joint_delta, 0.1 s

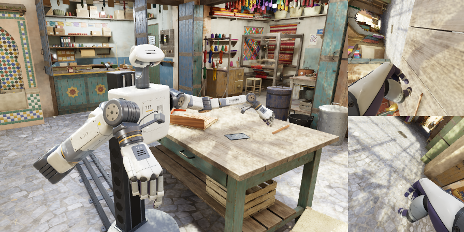R joints 59 65 -25 98 58 -96 29, 561 -460 252, 0 0 -100, 97 -26 0, 21, tips 15 22 125, 15 72 125, 7 43 75, -10 40 66, -21 39 59. L joints -12 71 34 62 86 -57 -84, 436 804 88, 23 54 -81, -88 47 6, 2, tips 16 -35 123, 16 -60 124, 6 -43 72, -10 -40 64, -21 -39 57. Torso joints 580. Base. Camera 930 -810 609, -61 74 -28, 77 64 -1

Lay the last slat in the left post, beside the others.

R500500500500500500500499t500500500i500500500m500500500r500500500l500500500 L566507413443466598538510t499508502i499494501m500500502r500500502l500500502
